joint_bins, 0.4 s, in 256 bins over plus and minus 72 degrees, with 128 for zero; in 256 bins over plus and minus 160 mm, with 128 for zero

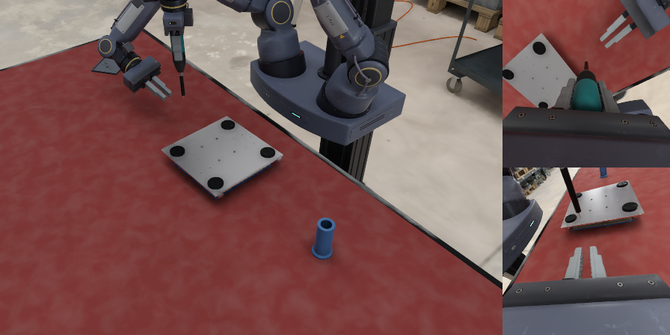R joints 9 53 -19 75 47 95 49, 490 -181 91, -24 89 -38, 97 19 -18, 12. L joints -42 49 1 57 -16 89 9, 472 -103 256, 0 0 -100, -59 -81 0, 35. Torso joints 430. Base. Camera 1029 912 872, -46 -58 -67, -79 62 0

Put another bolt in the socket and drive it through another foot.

128 122 116 123 116 126 143 27 129 118 128 143 128 123 128 3 128 128 128 128
